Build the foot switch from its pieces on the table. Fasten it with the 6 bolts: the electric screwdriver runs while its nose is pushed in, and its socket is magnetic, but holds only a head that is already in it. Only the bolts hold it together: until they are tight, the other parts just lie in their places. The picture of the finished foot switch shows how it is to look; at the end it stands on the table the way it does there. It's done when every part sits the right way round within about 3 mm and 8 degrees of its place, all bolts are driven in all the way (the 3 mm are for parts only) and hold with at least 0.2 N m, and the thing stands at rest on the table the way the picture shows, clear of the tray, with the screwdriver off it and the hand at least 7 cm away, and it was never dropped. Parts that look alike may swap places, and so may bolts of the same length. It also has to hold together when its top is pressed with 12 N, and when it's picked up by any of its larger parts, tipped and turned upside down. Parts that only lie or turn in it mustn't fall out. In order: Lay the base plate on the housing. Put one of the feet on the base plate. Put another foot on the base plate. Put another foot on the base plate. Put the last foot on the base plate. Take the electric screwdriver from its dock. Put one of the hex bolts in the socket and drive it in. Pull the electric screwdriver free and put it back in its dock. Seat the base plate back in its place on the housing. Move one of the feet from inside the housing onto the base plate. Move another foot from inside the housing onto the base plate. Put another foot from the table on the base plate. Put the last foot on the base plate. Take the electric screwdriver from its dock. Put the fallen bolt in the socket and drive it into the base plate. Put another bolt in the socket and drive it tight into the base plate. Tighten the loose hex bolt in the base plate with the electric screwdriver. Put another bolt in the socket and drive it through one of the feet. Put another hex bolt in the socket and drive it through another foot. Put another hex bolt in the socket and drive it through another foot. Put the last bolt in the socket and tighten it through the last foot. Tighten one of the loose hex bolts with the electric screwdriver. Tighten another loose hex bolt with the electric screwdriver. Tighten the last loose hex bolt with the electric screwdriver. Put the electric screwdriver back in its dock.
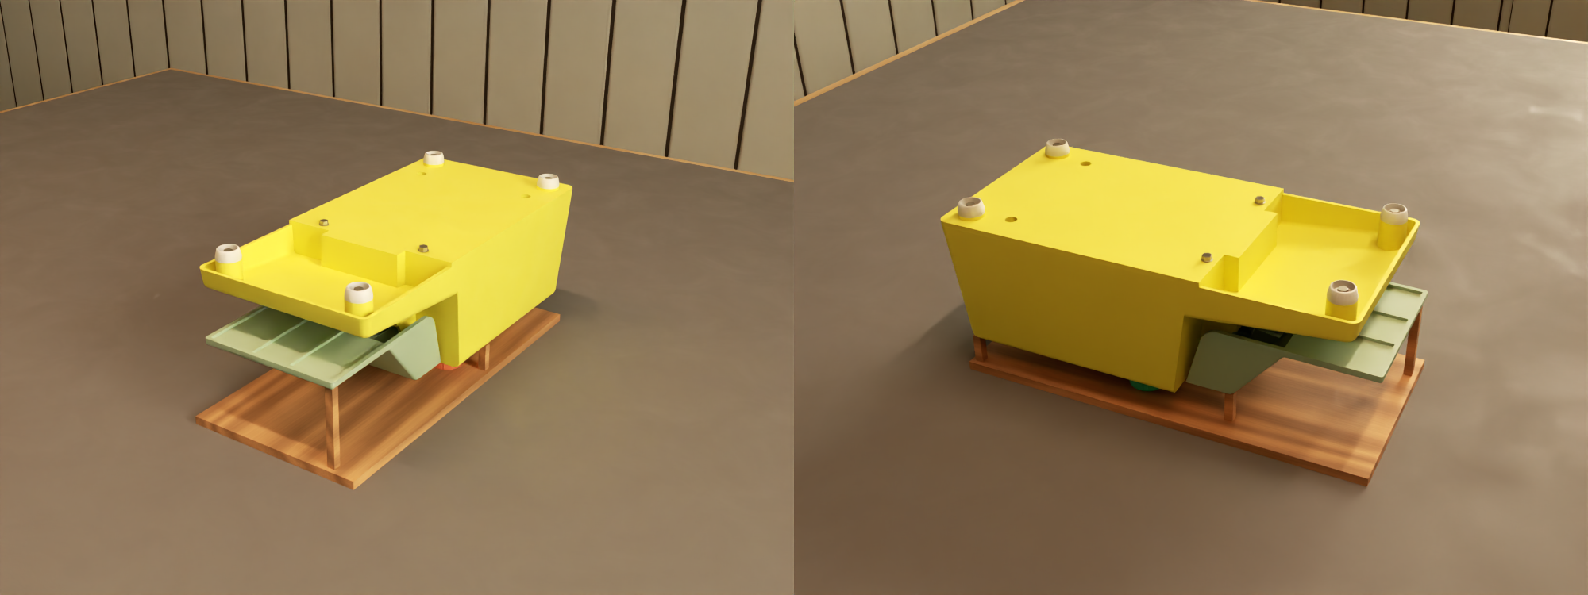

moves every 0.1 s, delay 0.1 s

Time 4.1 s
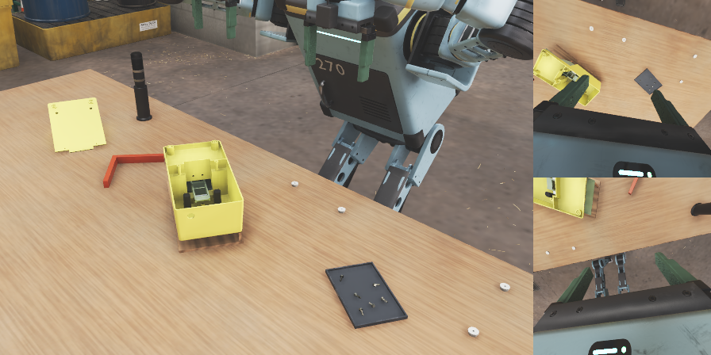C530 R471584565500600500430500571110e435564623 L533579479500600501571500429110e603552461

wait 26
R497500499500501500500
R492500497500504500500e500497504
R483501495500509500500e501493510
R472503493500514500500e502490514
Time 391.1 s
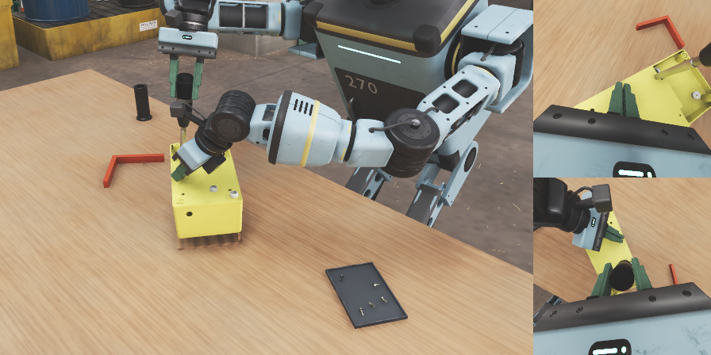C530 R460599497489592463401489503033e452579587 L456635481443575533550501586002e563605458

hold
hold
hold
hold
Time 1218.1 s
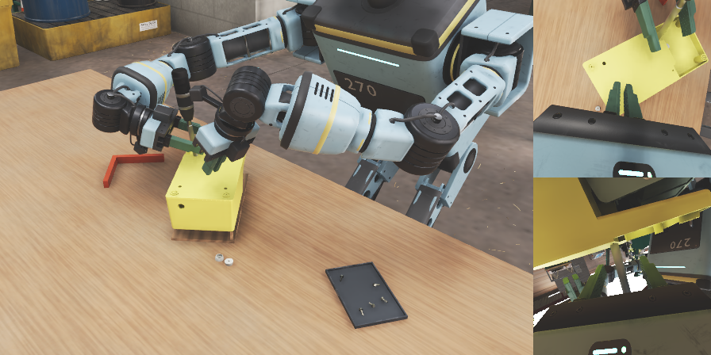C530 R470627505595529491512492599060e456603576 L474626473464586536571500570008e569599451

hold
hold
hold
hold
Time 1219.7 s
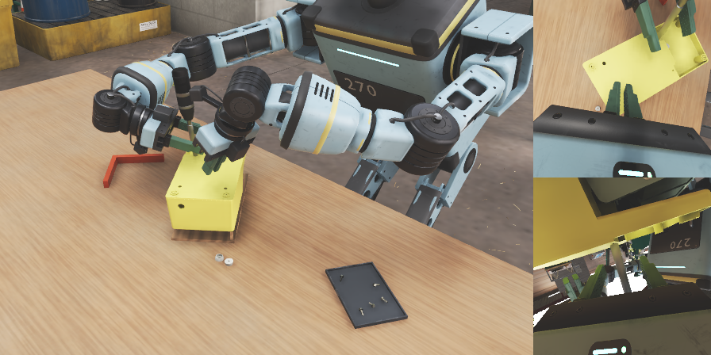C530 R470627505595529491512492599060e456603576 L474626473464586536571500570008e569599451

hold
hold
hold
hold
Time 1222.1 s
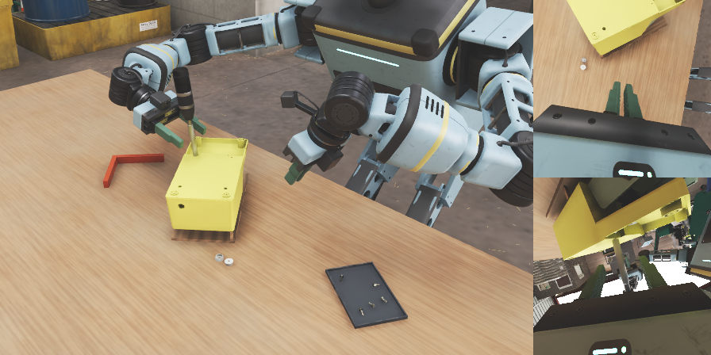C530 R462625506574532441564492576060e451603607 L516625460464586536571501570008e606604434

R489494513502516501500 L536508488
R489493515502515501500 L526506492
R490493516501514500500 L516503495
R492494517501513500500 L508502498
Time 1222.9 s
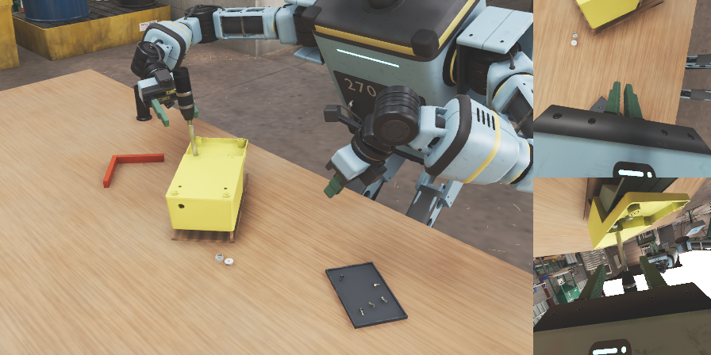C530 R455619519546535419588490546060e456596635 L532628455464586537571500570008e625606433

R499500501500501500500
hold
R500500500
hold
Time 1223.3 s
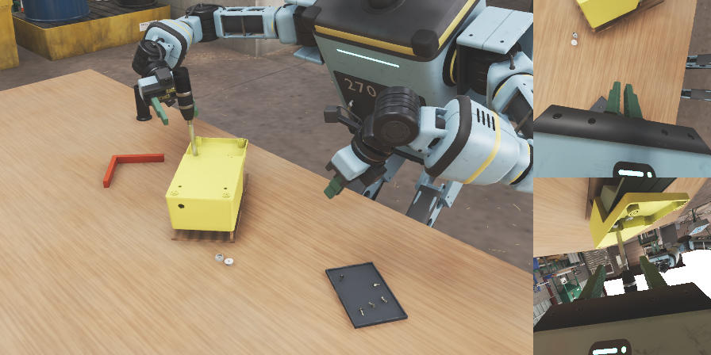C530 R454619519545536418589490544060e456596636 L532628455464586537571500570008e625606433

hold
hold
hold
hold
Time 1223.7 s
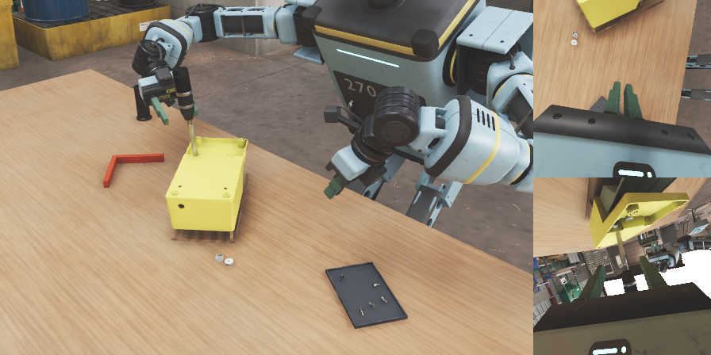C530 R454619519545536418589490545060e456596636 L532628455464586537571500570008e625606433

hold
hold
hold
hold
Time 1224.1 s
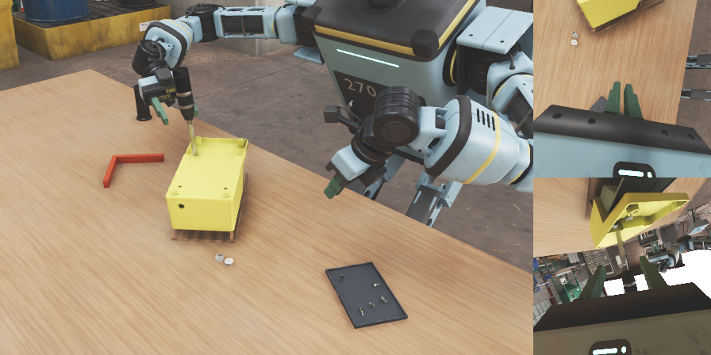C530 R454619519545536418589490545060e456596636 L532628455464586537571500570008e625606433

hold
hold
hold
hold
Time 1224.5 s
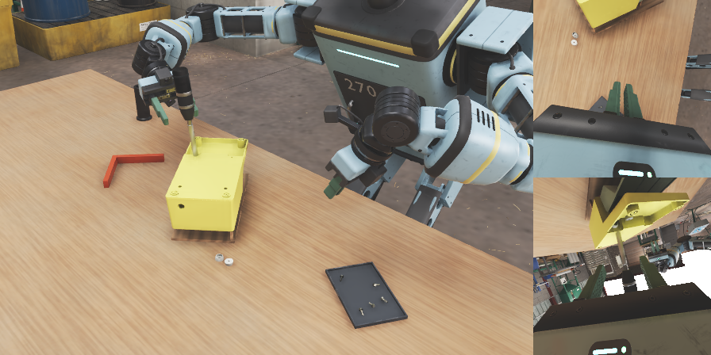C530 R454619519545536418589490545060e456596636 L532628455464586537571500570008e625606433

hold
hold
hold
hold
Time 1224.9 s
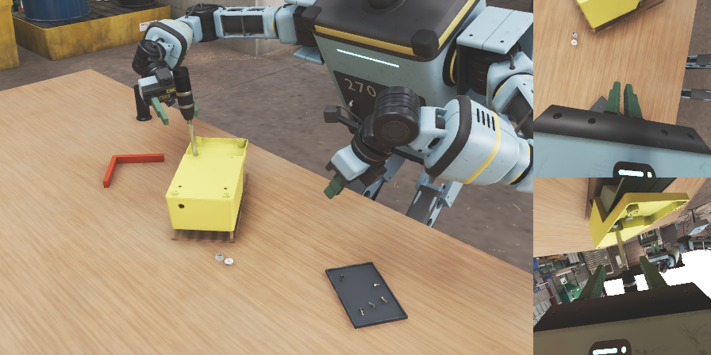C530 R454619519545536418589490545060e456596636 L532628455464586537571500570008e625606433

hold
hold
hold
hold
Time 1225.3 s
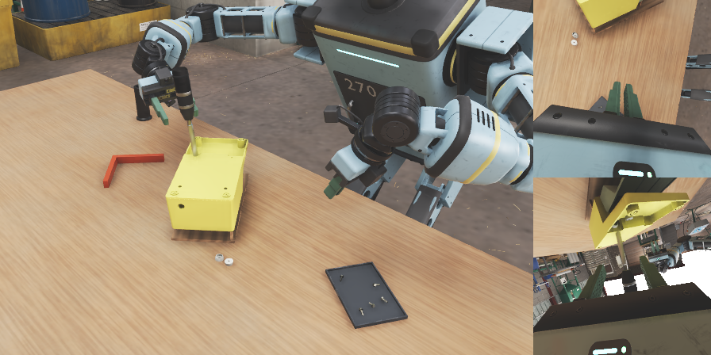C530 R454619519545536418589490545060e456596636 L532628455464586537571500570008e625606433

hold
hold
hold
hold
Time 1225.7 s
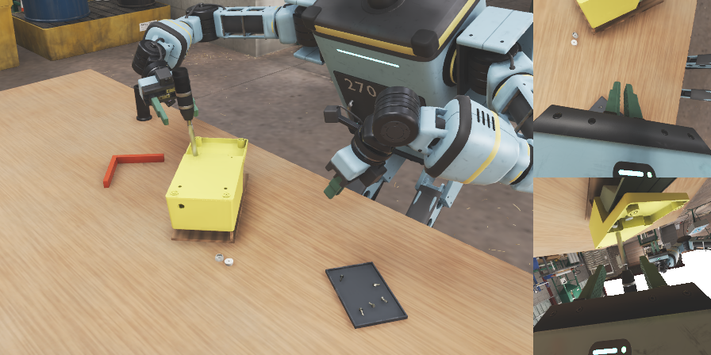C530 R454619519545536418589490545060e456596636 L532628455464586537571500570008e625606433

hold
hold
hold
hold
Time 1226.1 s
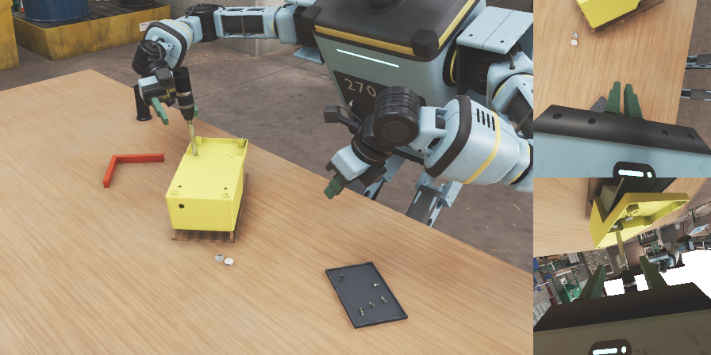C530 R454619519545536418589490545060e456596636 L532628455464586537571500570008e625606433

hold
hold
hold
hold
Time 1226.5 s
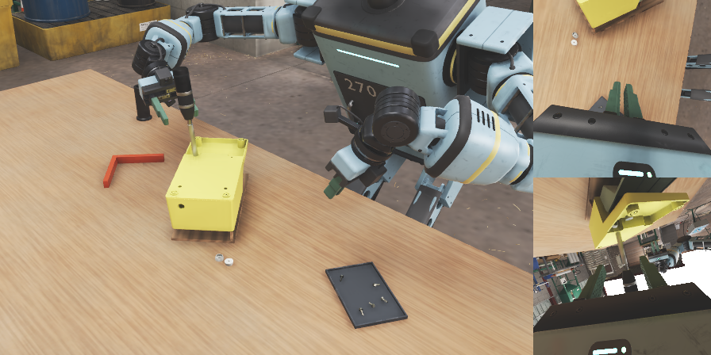C530 R454619519545536418589490545060e456596636 L532628455464586537571500570008e625606433

hold
hold
hold
hold
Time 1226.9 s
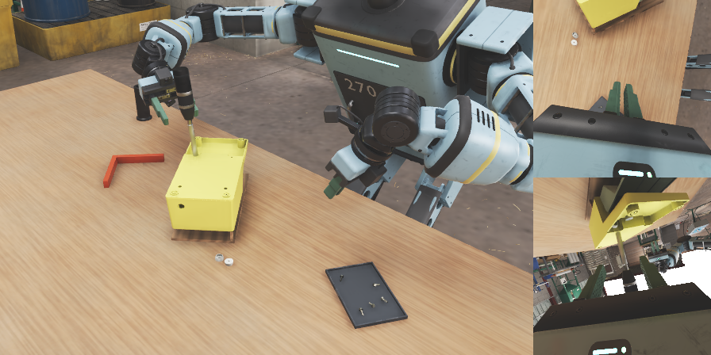C530 R454619519545536418589490545060e456596636 L532628455464586537571500570008e625606433

hold
hold
hold
hold
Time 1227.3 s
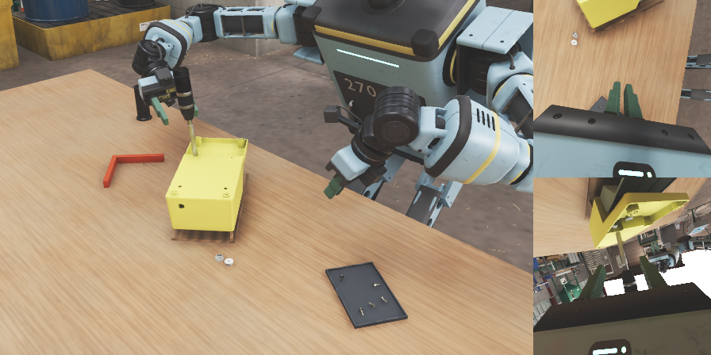C530 R454619519545536418589490545060e456596636 L532628455464586537571500570008e625606433

hold
hold
hold
hold
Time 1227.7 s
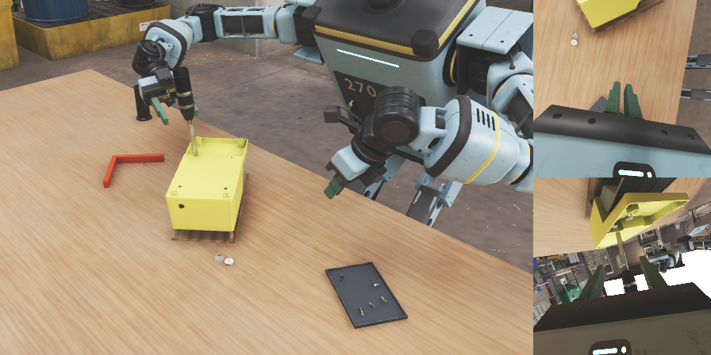C530 R454619519545536418589490545060e456596636 L532628455464586537571500570008e625606433

hold
hold
hold
hold
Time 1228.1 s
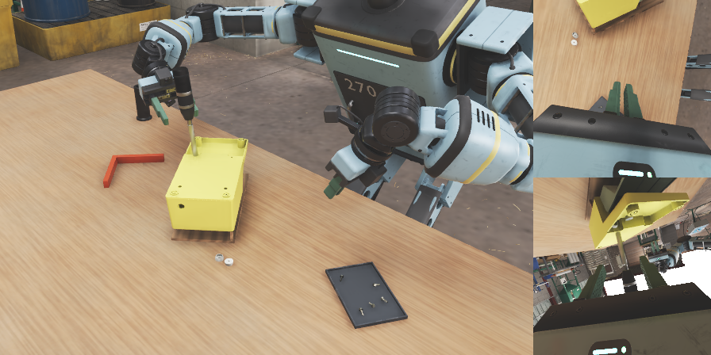C530 R454619519545536418589490545060e456596636 L532628455464586537571500570008e625606433

hold
hold
hold
hold
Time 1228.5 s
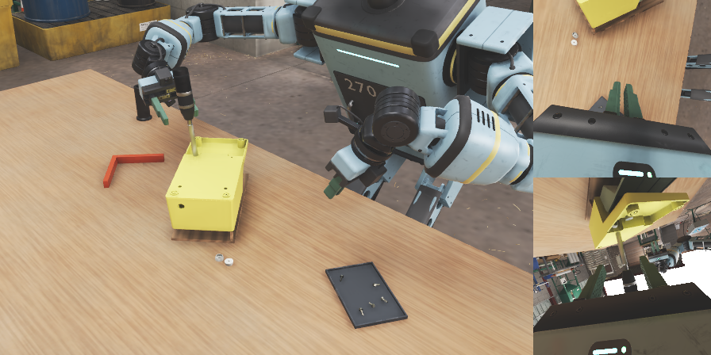C530 R454619519545536418589490545060e456596636 L532628455464586537571500570008e625606433

hold
R501498499
R501494498
R502486497
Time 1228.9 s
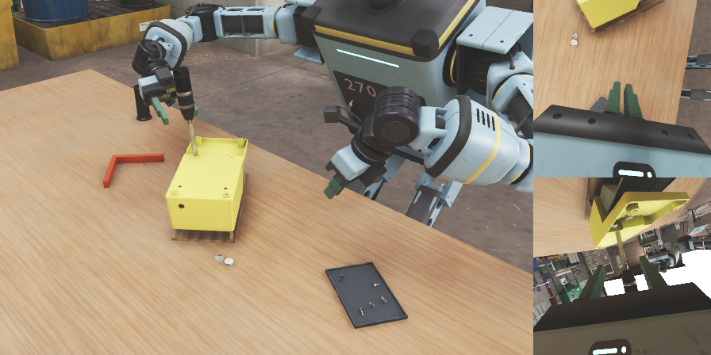C530 R455619519545536418589490545060e456595636 L532628455464586537571500570008e625606433

R502476495
R503466492
R504458490
R505453489e496483489
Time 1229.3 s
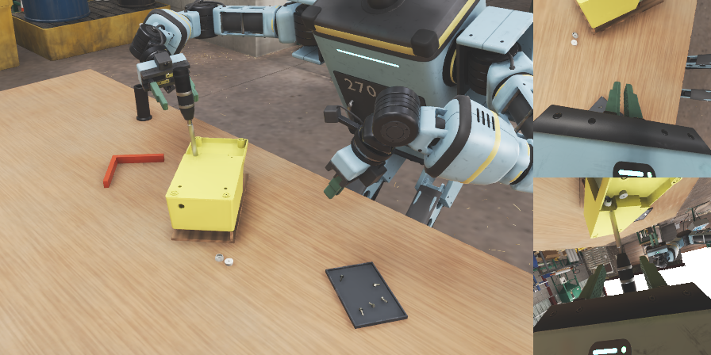C530 R456607516545536418589490545060e455593635 L532628455464586537571500570008e625606433

R505451489
R505452489
R505456490502501498500
R504461491505503495500
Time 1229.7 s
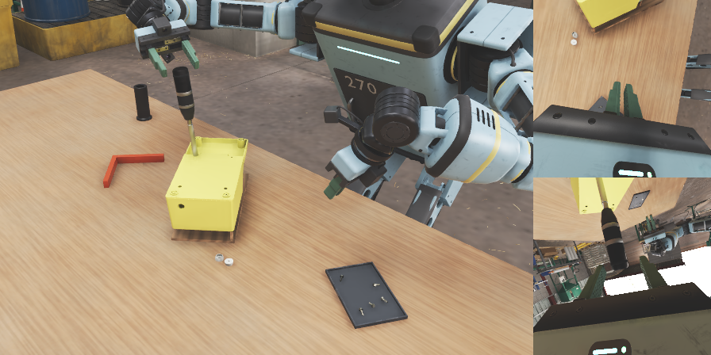C530 R458586512545536418589490544060e453586629 L532628455464586537571500570008e625605433

R503470493509504491500
R501481495513506487500
R500490497517509483500e500482491
R500497499520512481500 Le499502499
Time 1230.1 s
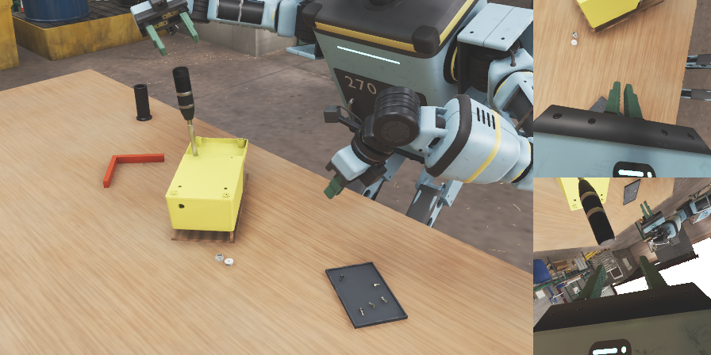C530 R459575509545541421589469534060e452580623 L532628455464586537571500570008e625605433

R500499500521513480500e501484493
R499502500522514480500
R499497500521515481500
R500503499522515481500
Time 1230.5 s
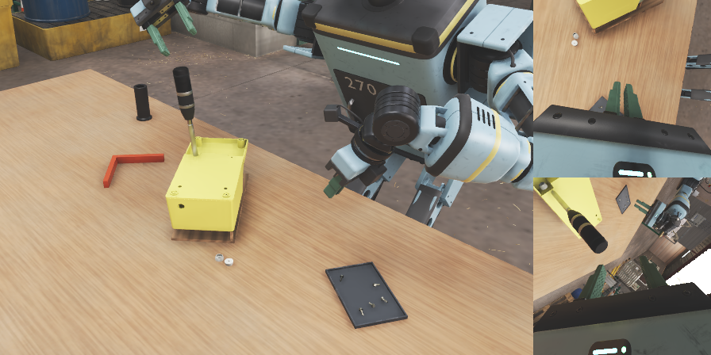C530 R458574509543552427578438502060e452572620 L532628455464586537571500570008e625605433

R499501499522516481500
R499501499522517482505
R499500500521518483500e504483491
R499500500521519484503
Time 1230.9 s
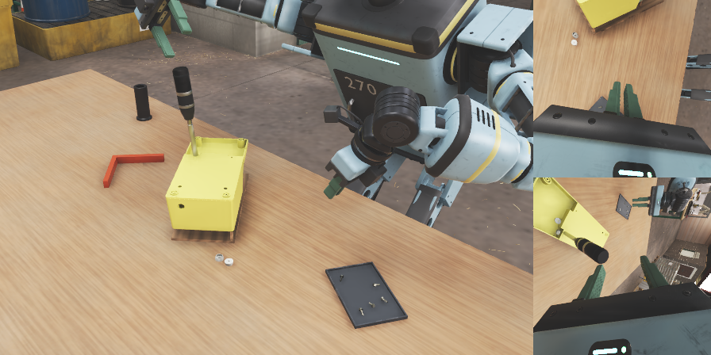C530 R458575508543562435554424463065e453567615 L532628455464586537571500570008e625605433

R499500500521520484500
R499500500521520485503
R498502500521521486500
R498502500520522486500
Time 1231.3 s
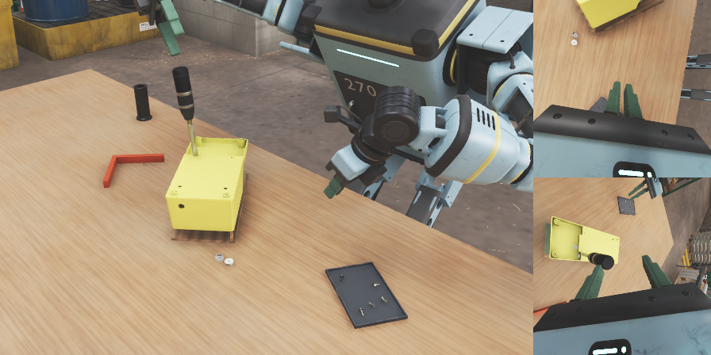C530 R458575509540572443519433429068e455560611 L532628455464586537571500570008e625606433

R499501500520522487500e503491488
R499501500520523488500e502495486
R498501500520524489500
R498501500520524489500
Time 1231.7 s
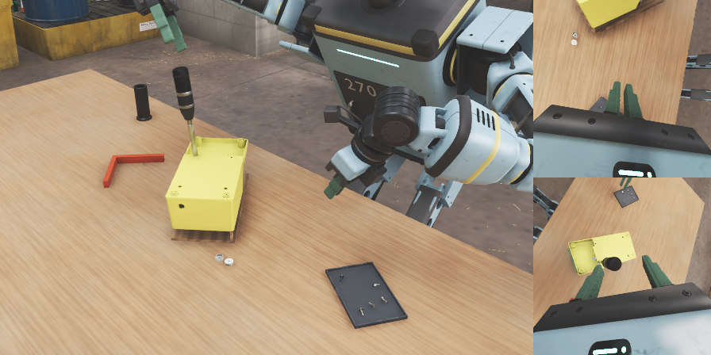C530 R457576509537580453480457412068e456556606 L532628455464586537571500570008e625606433

R499501500519524490500e502494486
R498503500518525491500
R498504500518525492500
R498508502517523493500
